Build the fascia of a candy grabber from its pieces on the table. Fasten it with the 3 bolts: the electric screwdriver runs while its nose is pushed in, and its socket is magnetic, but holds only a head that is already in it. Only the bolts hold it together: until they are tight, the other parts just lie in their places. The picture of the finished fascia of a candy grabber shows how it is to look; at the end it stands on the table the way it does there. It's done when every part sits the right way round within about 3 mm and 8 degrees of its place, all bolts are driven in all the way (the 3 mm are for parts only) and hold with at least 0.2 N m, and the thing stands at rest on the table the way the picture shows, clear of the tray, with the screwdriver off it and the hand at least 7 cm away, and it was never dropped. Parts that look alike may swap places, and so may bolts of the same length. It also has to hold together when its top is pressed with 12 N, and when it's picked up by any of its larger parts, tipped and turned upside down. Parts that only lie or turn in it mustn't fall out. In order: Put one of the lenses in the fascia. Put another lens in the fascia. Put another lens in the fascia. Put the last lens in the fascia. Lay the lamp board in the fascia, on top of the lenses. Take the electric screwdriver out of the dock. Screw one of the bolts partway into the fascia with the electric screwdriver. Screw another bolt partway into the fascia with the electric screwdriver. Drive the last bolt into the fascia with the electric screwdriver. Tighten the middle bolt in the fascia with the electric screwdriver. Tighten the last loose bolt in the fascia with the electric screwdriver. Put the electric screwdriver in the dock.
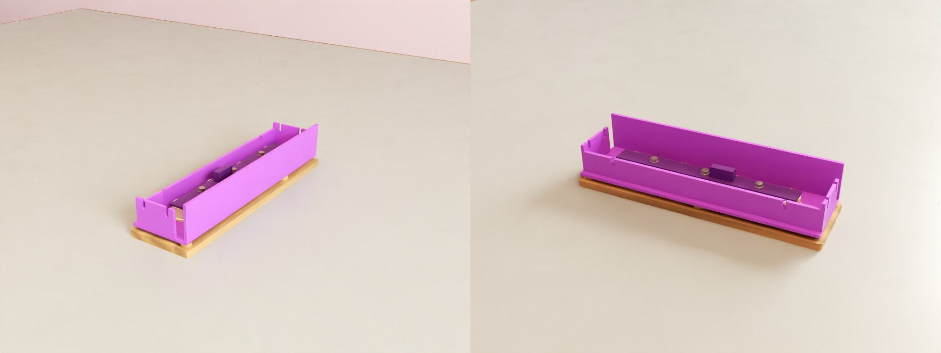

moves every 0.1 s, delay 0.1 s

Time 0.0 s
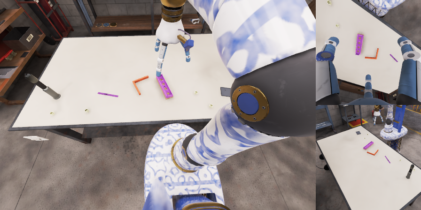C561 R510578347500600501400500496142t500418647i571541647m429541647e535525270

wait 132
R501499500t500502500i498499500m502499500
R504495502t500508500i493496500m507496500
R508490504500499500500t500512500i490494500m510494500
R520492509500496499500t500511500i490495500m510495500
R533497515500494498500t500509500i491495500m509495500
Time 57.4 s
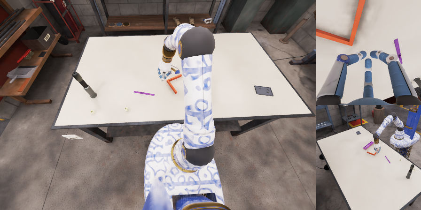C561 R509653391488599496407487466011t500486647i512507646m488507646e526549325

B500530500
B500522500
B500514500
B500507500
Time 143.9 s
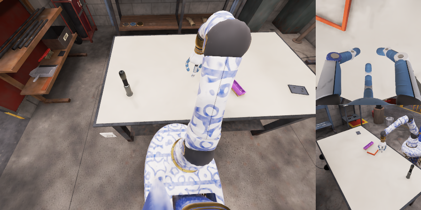C561 R555635388503600501406503465046t500469647i527516646m473516647e539540315

R454485493
R455484493
R455484493
R455484493
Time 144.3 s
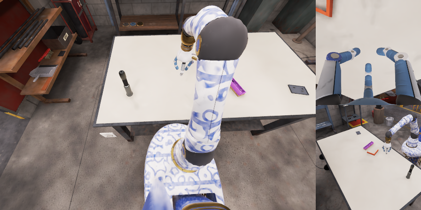C561 R533627384502600501406502465046t500469647i527516646m473516647e532536308

R455484492500500501500e485496490
R453483492
R453483493
R454482494
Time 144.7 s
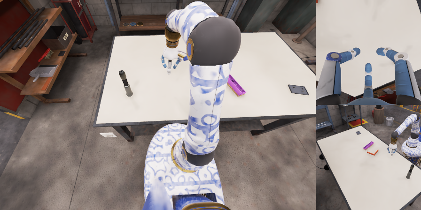C561 R513620381502600501406502465046t500469647i527516646m473516647e526535304

R454482493
R454482493
R455484492
R455486492
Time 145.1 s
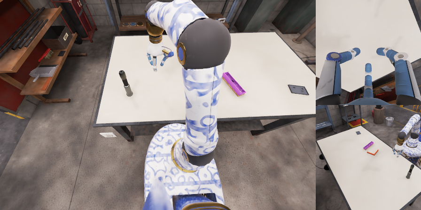C561 R496614379501600501406502465046t500469647i527516646m473516647e522535303

R454489492500500501500
R453492492
R452493492
R452494493
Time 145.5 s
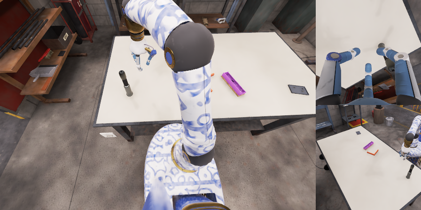C561 R476609375501600501406501465046t500469647i527516646m473516647e515537304

R452496493
R454497493
R459497493
R466498494
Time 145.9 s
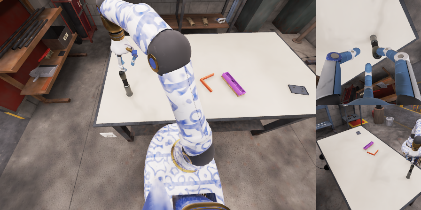C561 R456607373501600501406501465046t500469647i527516646m473516647e506542307

R475499496
R484499497
R493499499
hold
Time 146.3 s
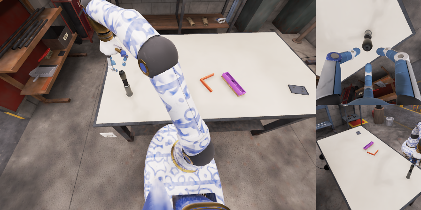C561 R447607371501600501406501465046t500469647i527516646m473516647e500546309

R500500500
hold
R500500500
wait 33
R501502500
R504509499
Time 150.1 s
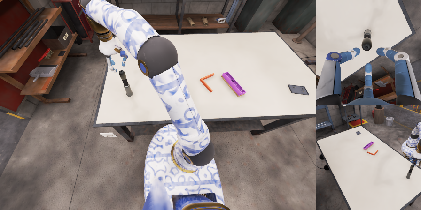C561 R447607371500600501406501465046t500469647i527516646m473516647e500546309

R506516499e502496495
R507522499500500501500
R505526499
R504528500
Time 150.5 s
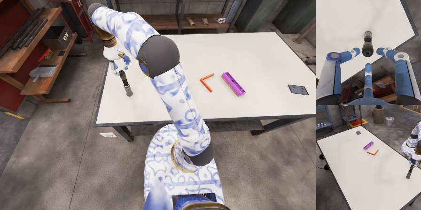C561 R449616371500600501406500465046t500469647i527516646m473516647e501545308

R501528500
R500529500
R500528500
R501527499
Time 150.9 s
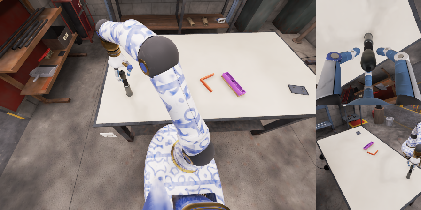C561 R449627371500600501406500465046t500469647i527516646m473516647e500546309

R501523499
R501517499
R500512500
R499510500
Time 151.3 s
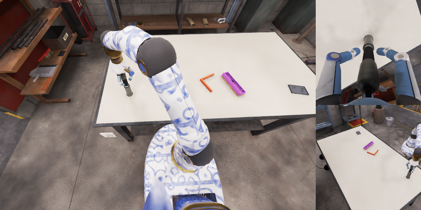C561 R450636371500600501406500465046t500469647i527516646m473516647e499548311

R499508500
hold
R500501500
hold
hold
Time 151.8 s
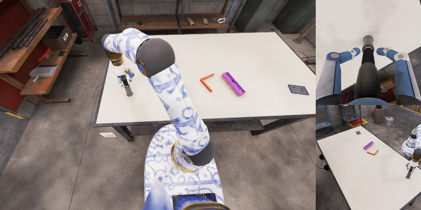C561 R449639371500600501406500465046t500469647i527516646m473516647e499549311

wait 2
Rt500505500i497498500m505497500
Ri496498500
Rt500505500i496498500m505497500
Rt500505500i496498500m505497500
Rt500505500i496498500m505497500
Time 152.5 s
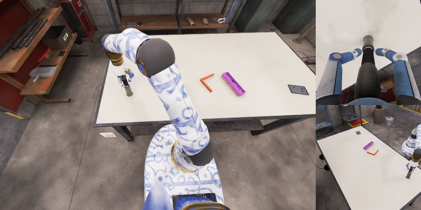C561 R449639371500600501406500465037t500474647i524514646m477513647e499549311

Rt500505500i496498500m505497500
Rt500505500i496497500m505497499
Rt500503500i496497500m501499499
Rt500500499i496497500
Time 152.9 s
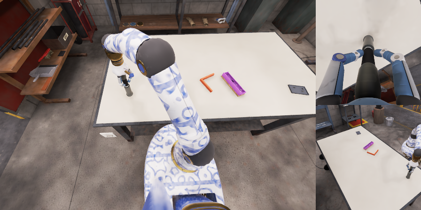C561 R449639371500600501406500465028t500479647i520512646m481511647e499549311

Rt500500499i498499500
Rt500509496i492495496m512493495
Rt500519492i481489489m523487488
Rt500526487i473484481m531482480
hold
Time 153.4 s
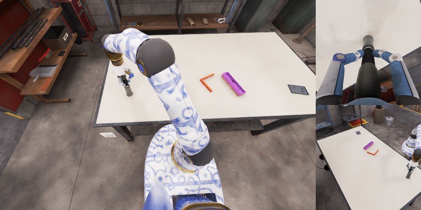C561 R449639371500600501406500465023t500480646i517510646m482510647e499549311

hold
R500495500
R500489500
R501485500i473485481m528482480
R501483500m527481480
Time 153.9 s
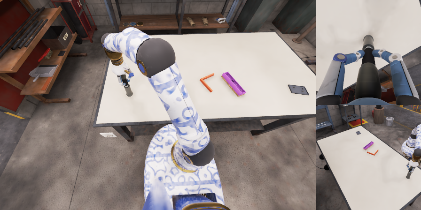C561 R449637371500600501406500465022t500481646i517509646m484512646e499548311

R500481500m527480480
R500478499i472486481
R500473499
R500468499m527480480
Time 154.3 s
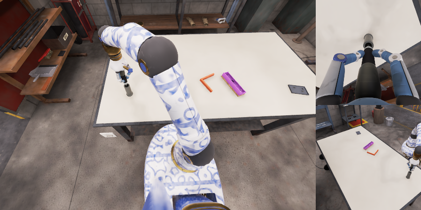C561 R449629371500600501406500465022t500481646i517509646m484511646e500546310

R499466500i472486481
R499467500
R499473500m527480480
R500480500t500523488
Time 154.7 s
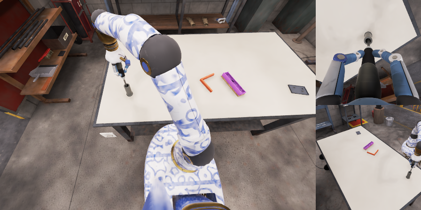C561 R449616370500600501406500465022t500481646i517509646m483511646e502545308

R501488500i472486481
hold
Rm527480480
R500499500
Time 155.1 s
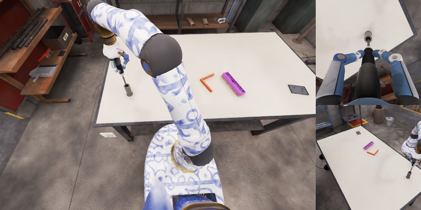C561 R449610370500600501406500465022t500481646i517510646m483511646e502544308

hold
hold
Ri474484481
hold
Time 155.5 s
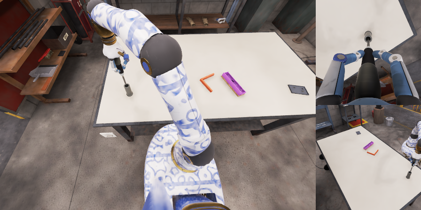C561 R449610370500600501406500465023t500481646i515511646m482509647e502544308

Rm529482480
Rm529483480
hold
hold
hold
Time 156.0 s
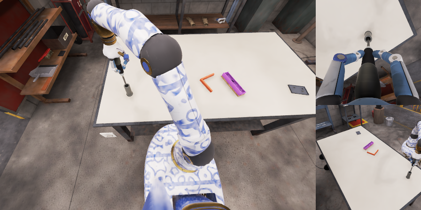C561 R449611370500600501406500465023t500481646i516510646m482509647e502544308

Ri474483481
hold
hold
hold
hold
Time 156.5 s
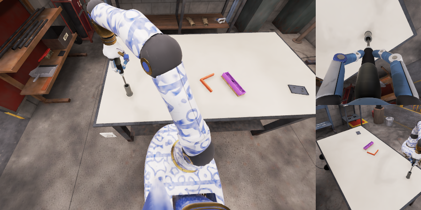C561 R449611370500600501406500465022t500481646i517509646m483511647e502544308

Ri473485481m527480480
hold
Ri473486481
hold
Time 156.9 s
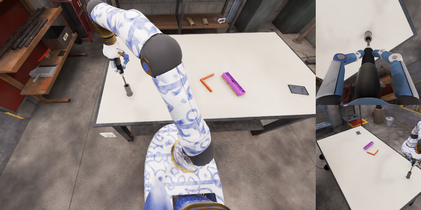C561 R449611370500600501406500465022t500481646i517509646m483511647e502544308

hold
hold
hold
Ri474484481
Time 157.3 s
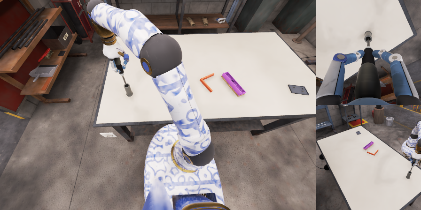C561 R449611370500600501406500465023t500481646i516510646m482509647e502544308

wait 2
Rm529482480
hold
Ri474483481
hold
Rm529483480
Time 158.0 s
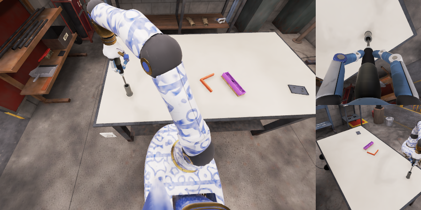C561 R449611370500600501406500465023t500481646i516510646m482509647e502544308

hold
hold
Ri474483481m528482480
hold
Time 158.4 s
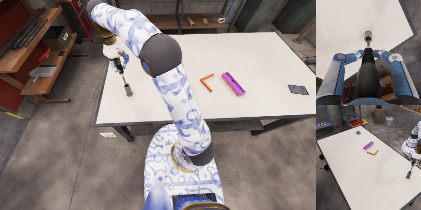C561 R449611370500600501406500465022t500481646i517509646m483510647e502544308

Ri473485481m527480480
hold
B500496500
B500490500
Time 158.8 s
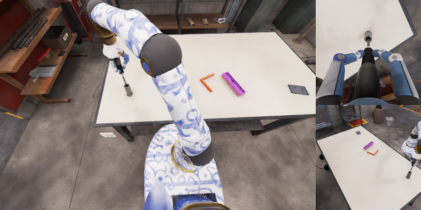C561 R449611370500600501406500465022t500481646i517509646m483511647e502544308

B500484500
B500477500
B500471500
Rm527480480 B500465500
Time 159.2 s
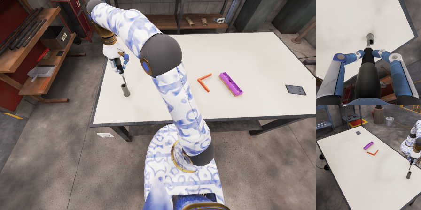C561 R449611370500600501406500465022t500481646i517509646m483511647e502544308

B500459499
B500453500
Ri473485481 B500448500
B500445500
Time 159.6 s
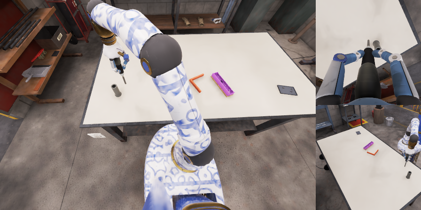C561 R449611370500600501406500465022t500481646i517509646m483510647e505544308

Rm527480480 B500440499
B500437499
B500434500
B500433500
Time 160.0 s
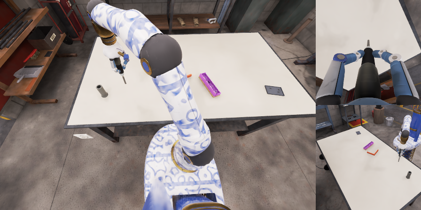C561 R449611370500600501406500465023t500481646i516510646m482509647e505544308

B500431500
B500431499
Ri475483481 B500430499
B500430499
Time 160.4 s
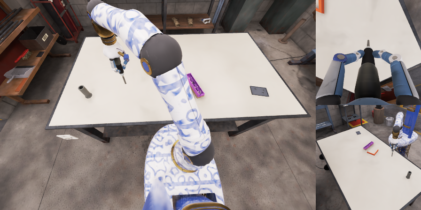C561 R449611370500600501406500465023t500481646i516510646m482509647e502544308

Ri475482481m529482480 B500432500
B500434500
B500436500
Rm528482480 B500439500
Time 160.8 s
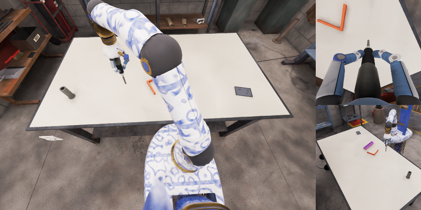C561 R449611370500600501406500465023t500481646i516510646m482509647e502544308

Rt499523488 B500443500
Rt499523488 B500447499
Rt499523488 B500452499
Rt499523488 B500457500
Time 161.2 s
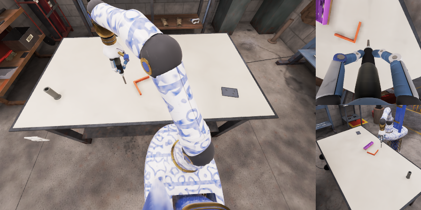C561 R449611370500600501406500465022t500481646i517509646m483510647e502544308

Rt499523488i473485481 B500463500
Rt499523488m527480480 B500469500
Rt499523488 B500475500
Rt499523488 B500481500
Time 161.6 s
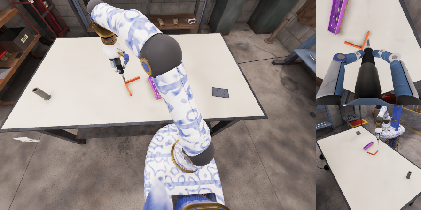C561 R449611370500600501406500465022t500481646i517509646m483510647e502544308

Rt499523488 B500488500
Rt499523488
Rt499523488
Rt499523488
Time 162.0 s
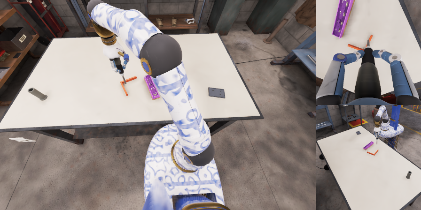C561 R449610370500600501406500465023t500481646i516510646m482510647e502544308

Rt499523488i474483481
Rt499523488m528482480
Rt499523488
Rt499523488i475482481
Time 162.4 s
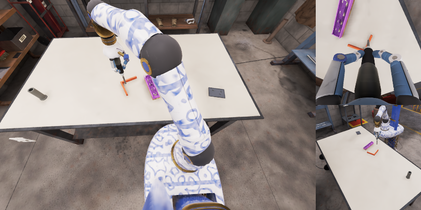C561 R449611370500600501406500465023t500481646i516510646m482509647e502544308

Rt499523488
Rt499523488
Rt499523488
Rt499523488
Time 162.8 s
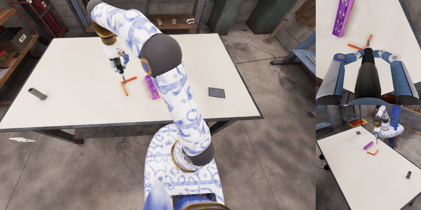C561 R449611370500600501406500465023t500481646i516510646m482509647e502544308

Rt499523488m528482480
Rt499523488
Rt499523488
Rt499523488
